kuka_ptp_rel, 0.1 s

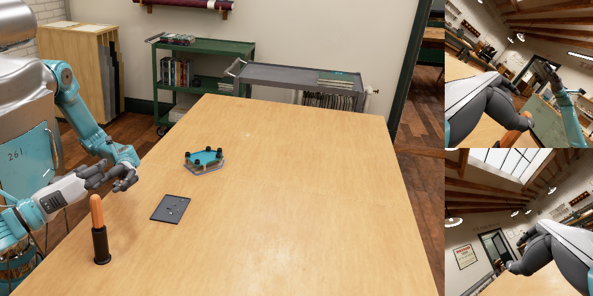R joints 17 21 11 123 100 -53 23, 451 -157 375, 0 100 0, 91 0 42, 25, tips 15 19 124, 15 74 125, 7 44 74. L joints 12 26 -30 118 98 -29 12, 387 -17 223, -23 -97 -2, -95 23 -20, 39, tips 15 -9 124, 15 -84 125, 6 -43 74. Torso joints 279. Base. Camera 875 -768 783, -21 87 -45, 97 26 4

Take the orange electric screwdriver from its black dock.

R: GRIP(24.3)
L: PTP_REL {A1 2.15, A2 -0.45, A3 -2.76, A4 1.62, A5 -6.40, A6 -0.78, A7 9.22}
L: GRIP(39.0)
